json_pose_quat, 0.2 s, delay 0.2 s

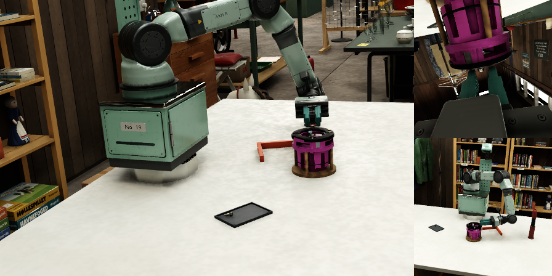R 408 143 128, 27 -95 -14, 96 27 1, 19. Camera 847 -1475 603, -41 86 -29, 91 40 -8
{"arm": {"position": [0.408, 0.143, 0.128], "rotation": [0.526, 0.458, 0.601, -0.391], "gripper": 0.019}}

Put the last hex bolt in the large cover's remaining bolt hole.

{"arm": {"position": [0.407, 0.143, 0.133], "rotation": [0.524, 0.460, 0.603, -0.388]}}
